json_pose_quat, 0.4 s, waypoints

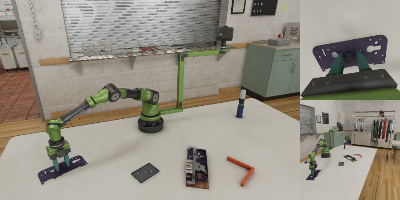R 237 -531 16, 1 -1 -100, -38 93 -1, 40. Camera 1160 -344 725, -88 26 -40, 29 96 -2
{"arm": {"position": [0.237, -0.531, 0.016], "rotation": [0.003, -0.192, 0.981, -0.004], "gripper": 0.040}}

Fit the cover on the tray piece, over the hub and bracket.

{"arm": {"gripper": 0.002}}
